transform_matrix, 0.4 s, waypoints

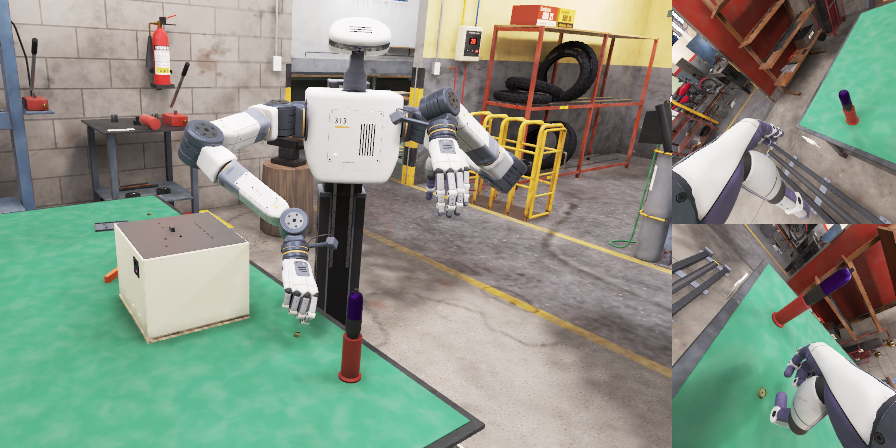R 619 -176 44, 10 -19 -98, 94 33 4, 13, tips 17 27 106, 17 66 108, 7 43 74, -10 40 66, -21 39 60. L 614 117 332, 0 0 -100, -100 0 0, 96, tips 15 12 123, 21 -106 124, 4 -106 125, -13 -107 122, -28 -104 102. Base. Camera 1709 -232 655, -94 11 -32, 10 99 5
right matrix: -0.315 0.943 0.105 0.619 0.924 0.330 -0.193 -0.176 -0.217 0.036 -0.976 0.044; gripper: 0.013; thumb: 0.017 0.027 0.106; index: 0.017 0.066 0.108; middle: 0.007 0.043 0.074; ring: -0.010 0.040 0.066; little: -0.021 0.039 0.060
left matrix: 0.004 -1.000 -0.003 0.614 -1.000 -0.004 0.001 0.117 -0.001 0.003 -1.000 0.332; gripper: 0.096; thumb: 0.015 0.012 0.123; index: 0.021 -0.106 0.124; middle: 0.004 -0.106 0.125; ring: -0.013 -0.107 0.122; little: -0.028 -0.104 0.102
base: 0.000 0.000 0.000

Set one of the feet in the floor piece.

right matrix: -0.264 0.959 0.102 0.610 0.938 0.280 -0.203 -0.181 -0.223 0.042 -0.974 -0.005; gripper: 0.012; thumb: 0.018 0.026 0.107; index: 0.017 0.068 0.108
left matrix: 0.004 -1.000 -0.003 0.613 -1.000 -0.004 0.001 0.117 -0.001 0.003 -1.000 0.333
